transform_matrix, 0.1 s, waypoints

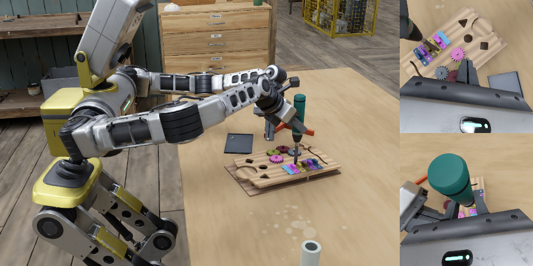R 624 -3 162, 62 35 -70, 50 -87 0, 33. L 548 73 89, -10 -59 -80, -89 42 -20, 2. Base. Camera 447 -1137 691, -9 90 -43, 100 8 -4
right matrix: 0.608 0.497 0.619 0.624 0.349 -0.868 0.354 -0.003 0.713 0.001 -0.701 0.162; gripper: 0.033
left matrix: -0.455 -0.885 -0.097 0.548 -0.692 0.420 -0.586 0.073 0.560 -0.200 -0.804 0.089; gripper: 0.002
base: 0.000 0.000 0.000

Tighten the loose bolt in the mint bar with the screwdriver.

right matrix: 0.604 0.505 0.617 0.624 0.357 -0.863 0.357 -0.003 0.713 0.005 -0.701 0.161; gripper: 0.001
left matrix: -0.222 -0.967 -0.124 0.532 -0.663 0.243 -0.708 0.043 0.715 -0.075 -0.695 0.071; gripper: 0.000
